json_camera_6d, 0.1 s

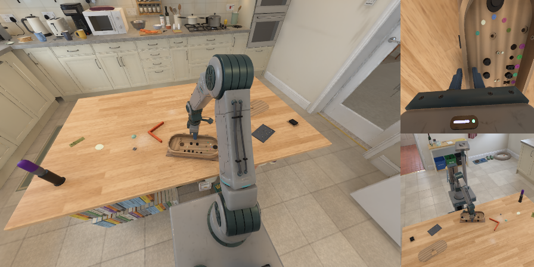R -30 15 836, -1 66 75, -11 74 -66, 24. Base. Head -15 49. Camera 679, 0 -66 -75
{"arm": {"position": [-0.030, 0.015, 0.836], "rotation": [0.994, 0.086, -0.068, -0.110, 0.743, -0.660], "gripper": 0.024}, "base": [0.000, 0.000, 0.000], "head": [-0.265, 0.848]}

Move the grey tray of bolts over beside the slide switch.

{"arm": {"position": [-0.030, 0.011, 0.833], "rotation": [0.994, 0.086, -0.068, -0.110, 0.743, -0.660], "gripper": 0.024}, "base": [0.000, 0.000, 0.000], "head": [-0.265, 0.848]}
